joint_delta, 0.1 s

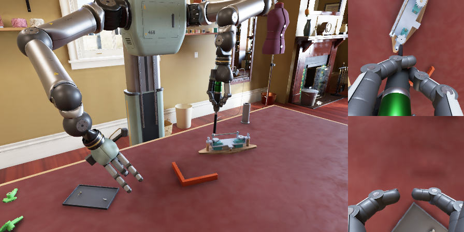R joints 54 63 -82 77 -57 20 101, 475 -366 819, 0 50 -86, 100 0 0, 15, tips 0 -18 129, 23 100 132, 0 15 130, -23 103 129. L joints 96 22 -105 104 -72 2 -7, 490 47 989, 2 -8 -100, 100 2 2, 22, tips 0 10 145, 23 5 140, 0 -30 149, -23 1 142. Torso joints 821. Base. Camera 1122 -569 1256, -79 50 -35, 54 84 -2

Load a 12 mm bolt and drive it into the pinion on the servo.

R503504502507496499503500t500500500i500504496m500500500r500500500 L518490472495509514491485t500477488i500499500m500539485r500500500 T496 B500500500
